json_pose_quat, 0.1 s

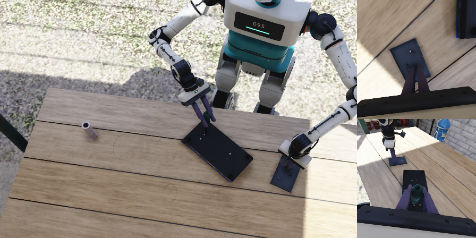R 514 -60 208, 36 62 -69, 87 -50 0, 31. L 502 317 32, 0 0 -100, -31 -95 0, 9. Base. Camera 1207 166 1661, -40 -22 -89, -41 91 -4
{"right": {"position": [0.514, -0.060, 0.208], "rotation": [0.195, -0.797, -0.461, -0.339], "gripper": 0.031}, "left": {"position": [0.502, 0.317, 0.032], "rotation": [0.000, -0.988, 0.157, 0.002], "gripper": 0.009}, "base": [0.000, 0.000, 0.000]}

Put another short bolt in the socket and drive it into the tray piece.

{"right": {"position": [0.514, -0.060, 0.202], "rotation": [0.195, -0.797, -0.461, -0.337], "gripper": 0.021}, "left": {"position": [0.503, 0.317, 0.031], "gripper": 0.010}}
